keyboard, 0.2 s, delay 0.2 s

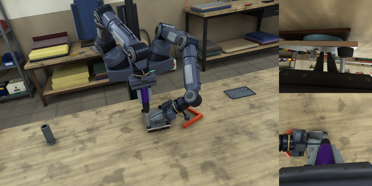R -35 497 796, 1 100 -1, -97 1 -23, 32. L -7 645 842, -86 50 10, -11 0 -99, 8. Base. Camera 688, -6 50 86, 99 12 0

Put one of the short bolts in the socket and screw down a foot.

R> f1 x32
